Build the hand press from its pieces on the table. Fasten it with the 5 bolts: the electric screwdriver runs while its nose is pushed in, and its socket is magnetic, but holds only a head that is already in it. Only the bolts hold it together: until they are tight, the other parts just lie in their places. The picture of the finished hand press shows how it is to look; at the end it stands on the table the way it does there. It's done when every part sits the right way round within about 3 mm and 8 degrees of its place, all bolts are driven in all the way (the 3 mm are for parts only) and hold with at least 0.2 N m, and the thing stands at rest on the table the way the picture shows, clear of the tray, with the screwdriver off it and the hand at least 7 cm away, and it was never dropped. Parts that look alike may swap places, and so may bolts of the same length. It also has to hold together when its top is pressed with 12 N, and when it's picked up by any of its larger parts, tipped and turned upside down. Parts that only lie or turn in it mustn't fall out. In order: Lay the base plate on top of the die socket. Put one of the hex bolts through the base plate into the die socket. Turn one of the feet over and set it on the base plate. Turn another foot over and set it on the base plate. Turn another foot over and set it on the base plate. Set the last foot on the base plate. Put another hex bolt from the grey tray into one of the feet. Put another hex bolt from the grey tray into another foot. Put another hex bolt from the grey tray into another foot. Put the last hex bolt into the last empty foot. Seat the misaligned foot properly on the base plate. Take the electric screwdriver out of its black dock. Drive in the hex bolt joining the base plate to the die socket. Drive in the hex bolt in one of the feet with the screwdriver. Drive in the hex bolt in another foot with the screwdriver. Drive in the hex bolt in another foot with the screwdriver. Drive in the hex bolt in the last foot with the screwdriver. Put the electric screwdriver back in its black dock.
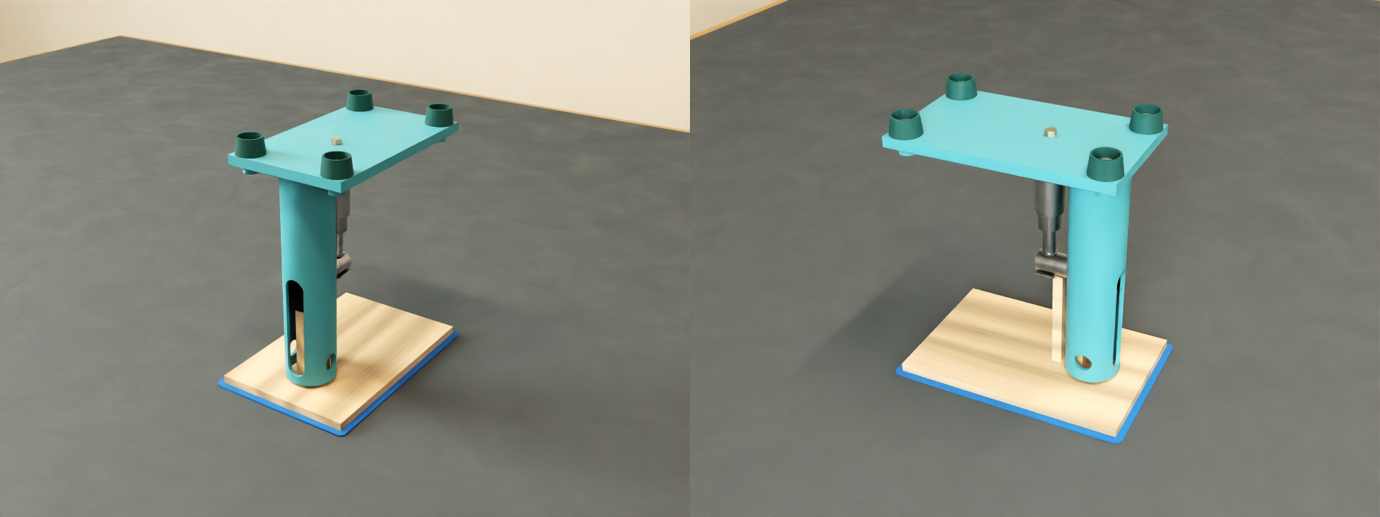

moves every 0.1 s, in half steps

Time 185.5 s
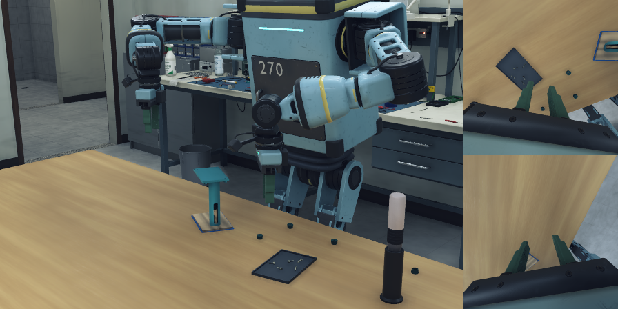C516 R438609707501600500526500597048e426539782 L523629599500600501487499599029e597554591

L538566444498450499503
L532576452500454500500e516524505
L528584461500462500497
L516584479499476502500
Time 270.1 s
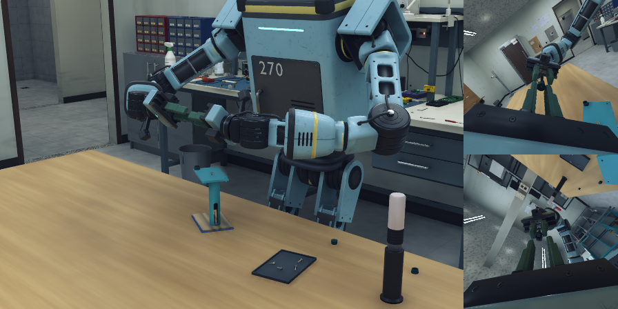C516 R472584647570500429550571550024e437586763 L475585641430499571550570551016e591585603

hold
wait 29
R502500497
R506498489
R509496485
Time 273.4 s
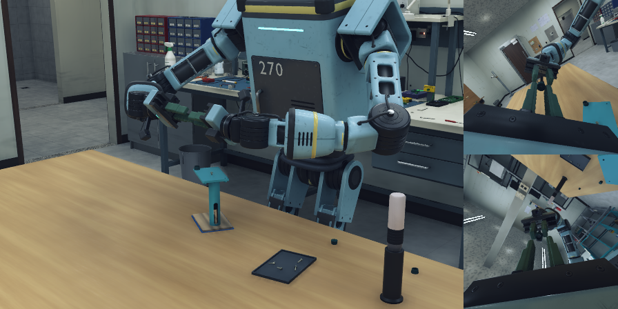C516 R473584646570500429550571550024e437586762 L475585641430499571550570551016e591585603

R511496483
R510500487
R509502492
R508500493
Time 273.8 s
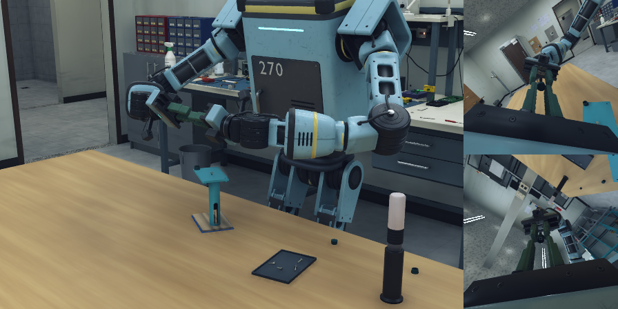C516 R475584643570500429550571550024e438586759 L475585641430499571550570551016e591585603

R508500493
R506500495
hold
hold
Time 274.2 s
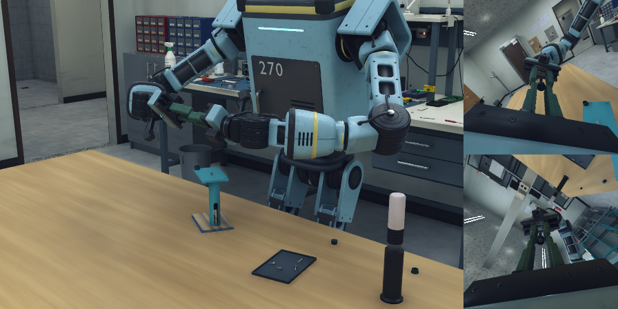C516 R476584642570500429550571550024e438586758 L475585641430499571550570550016e591585603

hold
hold
hold
R500500500500500500476
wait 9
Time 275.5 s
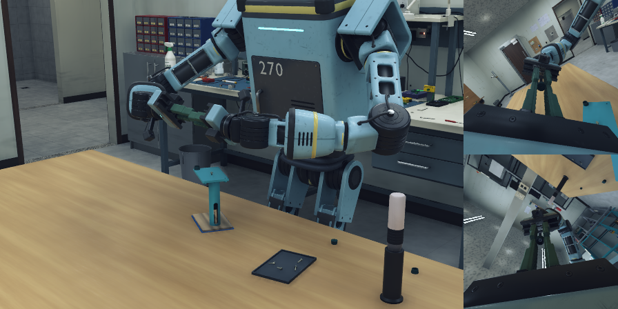C516 R476584642571500429550571550014e438586758 L475585641430499571550570551016e591585603

L500500500499500502514
L500500500499500502508
hold
R501500498
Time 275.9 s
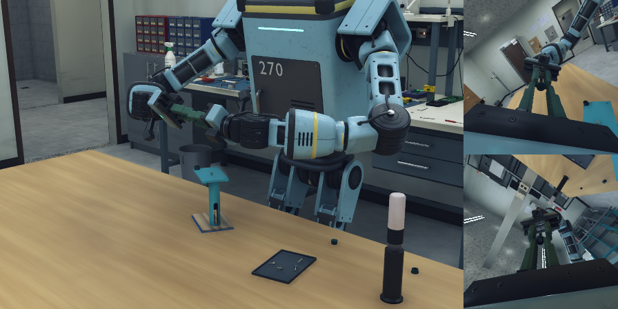C516 R476584642570500429550571550014e438586758 L475585641430499571550571550024e591585603

hold
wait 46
R496500505 L504500495
R486500515 L514500485
R476502527503498502500 L529502472498498496500
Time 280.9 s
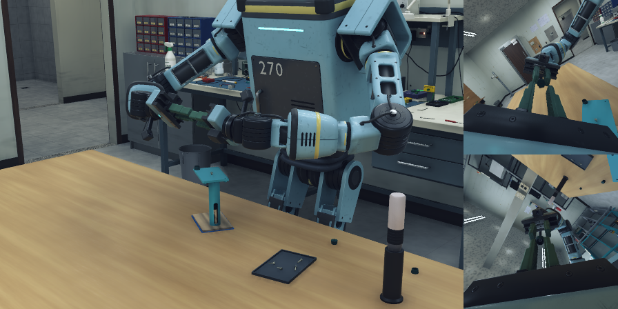C516 R474584644571501429550571550014e438586759 L477585639430500571550571550024e592585603

R475508542511498511500 L547504455495498494500
R486514547521496521500 L561508444485496486500
R506524548530492530500 L570518442474494475500
R520532543535490537500e463420515 L570524445465492463500
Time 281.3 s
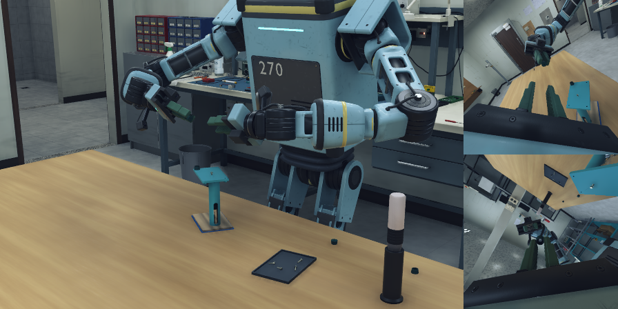C516 R473588654571525434535568564014e433577767 L490588628428520567558569542024e605576598

R525536540537490541500 L567528453463492459500
R526534535537490541500 L563528460463492459500
R527534531537490541500 L560530465463492456500
R526530528535490542500 L558528467463490456500
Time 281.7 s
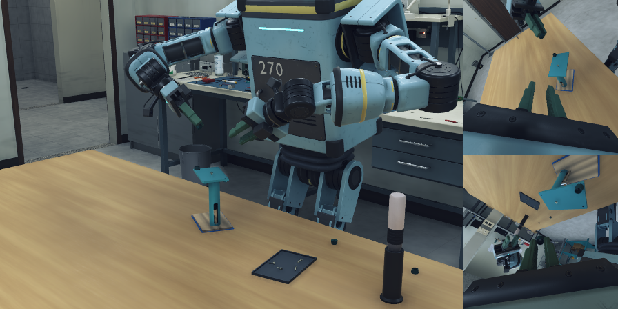C516 R479595661562561451511556582014e427562764 L504594619437558551576558529024e615559594

R525530527534490544500e487442447 L558526467466490456500e515444494
R525532524534492544500 L561526466469492456500
R523532523533492546500 L563526468467492454500
R523534525533490546500 L564528469467490454500
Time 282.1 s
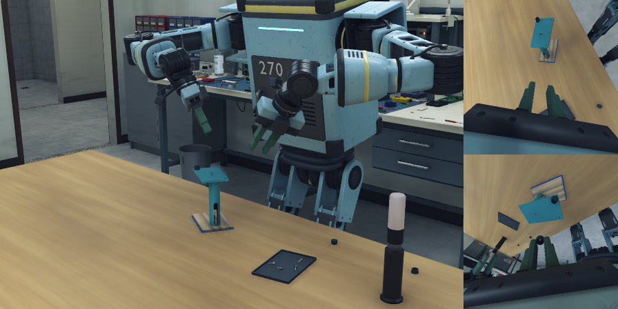C516 R484602667539588473489533594014e426551751 L517600613458586530590536523024e617549593

R522536524531490544500 L567526468467490454500
R523542523530492546500 L572528469470492454500
R521548521529492545500 L577528469471492455500
R516556515524492538500e533492414 L575526472476494459500
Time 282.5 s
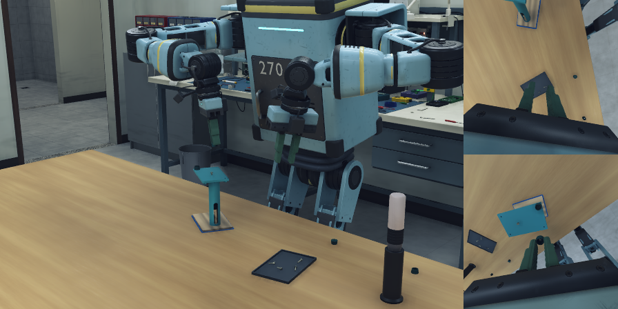C516 R488610671512599493477510597014e430546732 L531605607484598510596513524024e616546592

R507564508515496524500 L563522478482496468500
R501562506507498510500 L541514486489498481500
R501552506 L519508495
R502532501 L504502501500500497500
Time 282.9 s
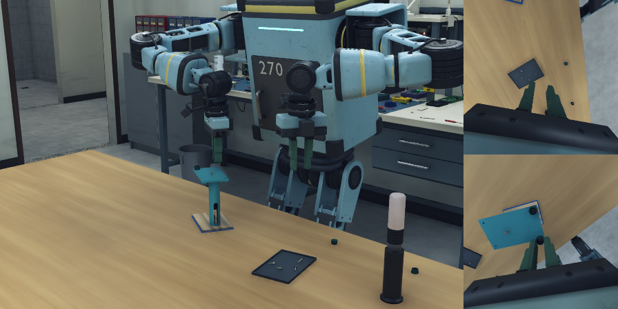C516 R489623673501600500474500597014e434550724 L540609603499600501597500526024e617546593

L500500500
L500500500
R500500500
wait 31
R500502500
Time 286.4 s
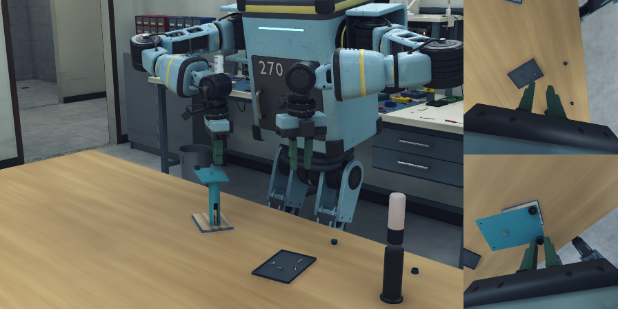C516 R489625672501600500474500597014e434552724 L540609603500600501597500525024e617546593

R498506499
R498508499
R500508500
R502506501
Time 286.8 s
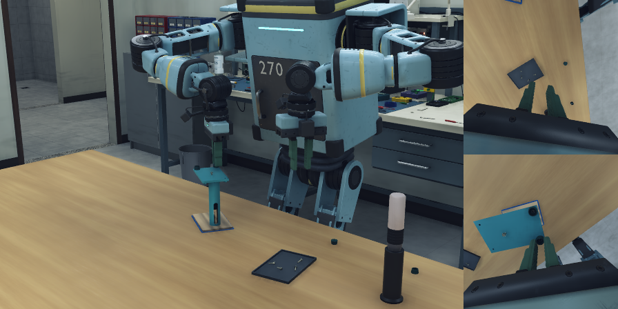C516 R489626672501600500474500597014e434552724 L540609603500600501597500525024e617546593

R502506501
R500504500
hold
hold
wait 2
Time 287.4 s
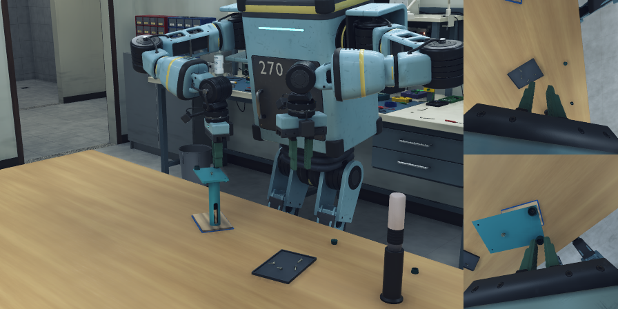C516 R489627672501600500474500597014e435553724 L541609603500600501597500525024e617546593

R500504500500500500514
R500504500500500500510
hold
hold
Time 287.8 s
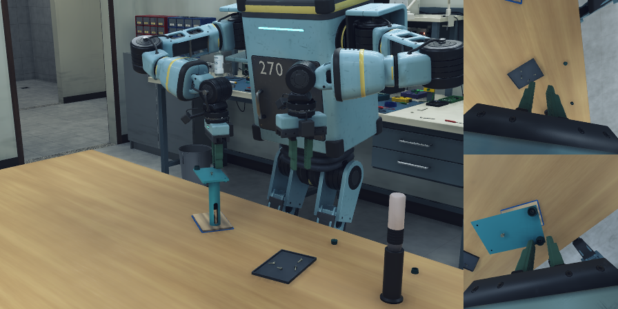C516 R489627672501600500474500597024e435553724 L540609603500600501597500525024e617546592

hold
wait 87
R500498500 L502502501500500500505
R500484500 L511512506500502500500
R500468500 L525524514500508500500
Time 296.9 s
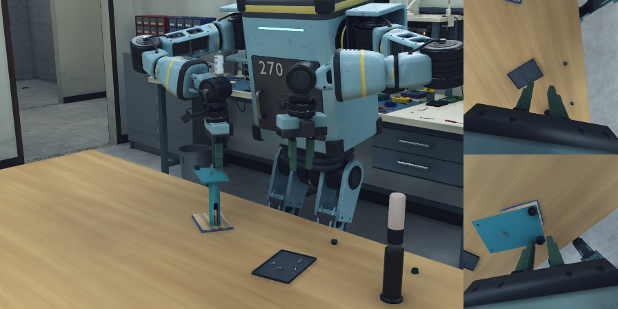C516 R489626672501600500474500597024e434552724 L541610604500600501597500525029e617546593

R495450504502502501500 L540540523500516500500
R485440509502506501500 L550556531500524500500
R463438522500512500500e475456542 L554566534500530500500e539510515
R442448539500518500500 L554570534500534500504
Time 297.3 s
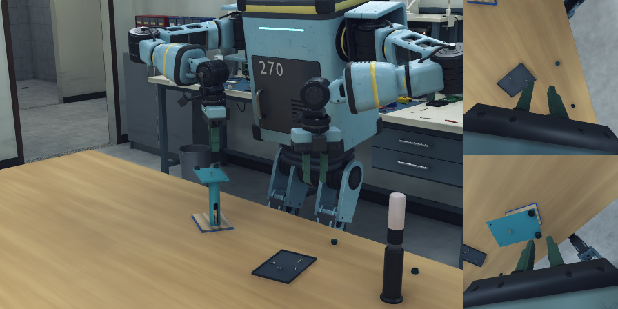C516 R487616674500600500477500597024e431545729 L550619609500600501599500512029e625549595

R425460551500524500500 L553574533500538500500
R419474556500526500500 L548578532500536500497
R416484557500528500500 L540584526500532500500
R415492558500528500500 L531588519500526500500
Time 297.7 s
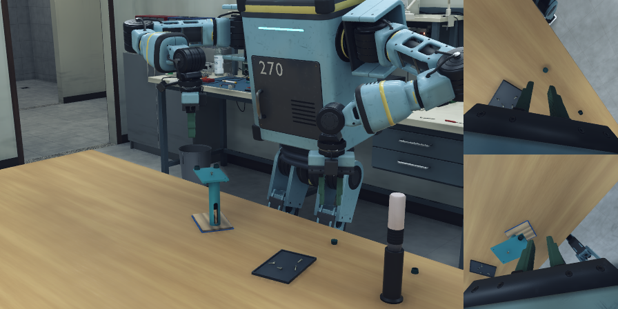C516 R468607686500600500498500600024e425541750 L562638616500600500598500482030e630553598

R413498557502528501500e492490600 L518584509500516500500
R413502557502528501500 L506576502500508500500
R416504557500526500500 L500560500
R419508556500520500500 L499542502
